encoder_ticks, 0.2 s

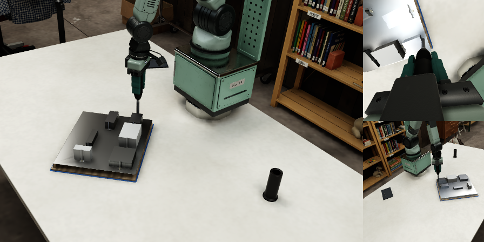R joints -3 26 -7 139 11 15 41, 317 -46 927, 0 0 -100, -82 -57 0, 33. Camera 1040 1033 1687, -54 -62 -57, -78 62 7
2009,2346,1966,3624,2178,2224,2520,33

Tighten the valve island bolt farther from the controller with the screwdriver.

2024,2346,1986,3627,2149,2219,2469,0
